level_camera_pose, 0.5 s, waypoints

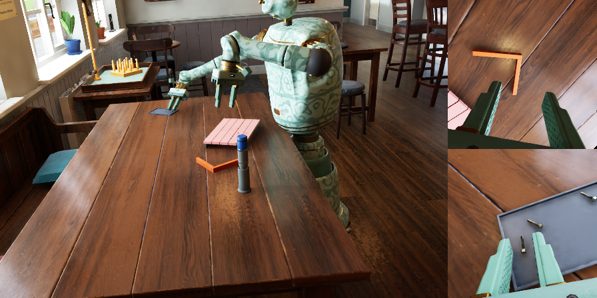R -337 659 2187, -39 67 -63, -85 0 53, 24. L -23 412 1384, -20 98 -7, -86 -21 -47, 47. Base. Camera 683, -2 39 92, 100 6 0
R416665797461567437415500553024 L494603596480598493414479453047 B500500500

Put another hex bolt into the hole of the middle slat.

R416667796459567438417500555014
